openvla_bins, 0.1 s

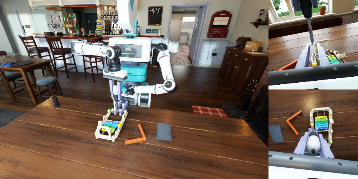R -105 43 757, -1 89 45, -90 -20 38, 34. L -103 149 821, -32 58 -75, -95 -15 29, 25. Base. Camera 644, 1 -89 -45

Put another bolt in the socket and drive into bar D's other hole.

128 128 128 128 128 128 49 128 128 128 128 128 128 49 128 128 128
